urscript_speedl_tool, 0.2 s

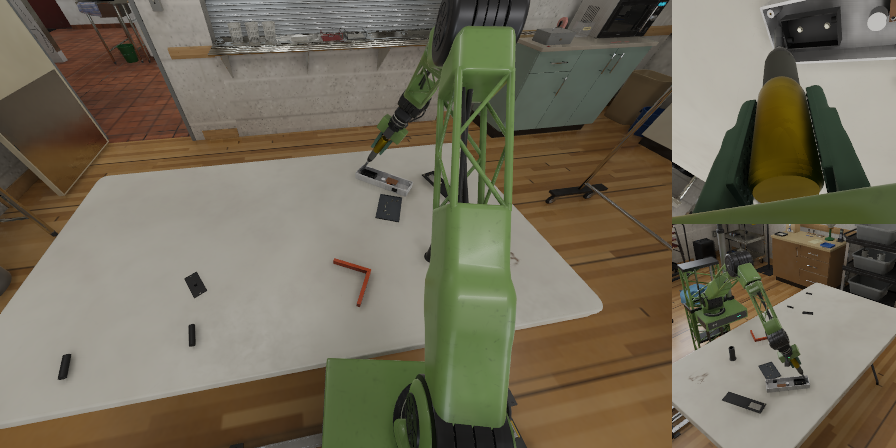R 172 591 958, -44 89 11, 76 44 -49, 34. Base. Head 2 48. Camera 747, 0 74 67, 100 0 0

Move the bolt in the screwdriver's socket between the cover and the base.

speedl(in_tool([-0.001, -0.008, 0.000, 0.00, 0.00, 0.00]), a=5)
rq_move(255)
set_base([0.000, 0.000, 0.00])
set_head([0.00, 0.00])
